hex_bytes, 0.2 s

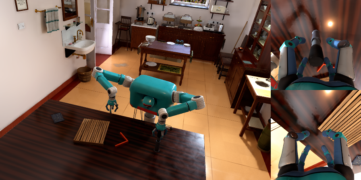R -130 1139 1600, 1 100 0, -99 1 16, 50, tips 0 -31 123, 32 0 123, 0 32 123, -31 0 123. L 291 1129 1286, 0 100 0, 24 0 -97, 75, tips 0 44 123, 44 0 123, 0 -44 123, -44 0 123. Base. Camera 2069, 4 49 87, 100 -8 0

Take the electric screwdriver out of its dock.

8008008008008008009AE800800800800800800800800800800800800802802954800800800678800800800800800800800800800800800800800800800
